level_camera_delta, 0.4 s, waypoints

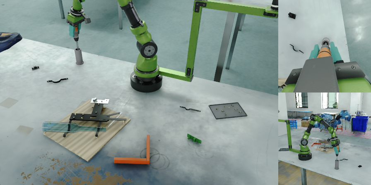R -365 595 1361, -27 95 15, 48 0 88, 35. Camera 787, 0 60 80, 100 0 0

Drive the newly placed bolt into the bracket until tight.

R500450470500500500465
